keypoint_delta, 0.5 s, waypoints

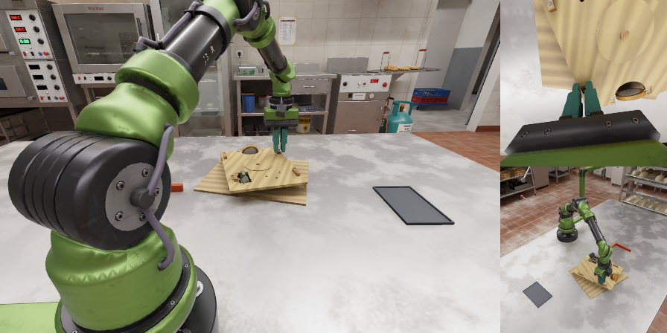R 88 255 679, 0 100 0, -100 0 -6, 11. Camera 314, -1 43 90, 100 1 0

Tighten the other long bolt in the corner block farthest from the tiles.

R504500502489500521511500478
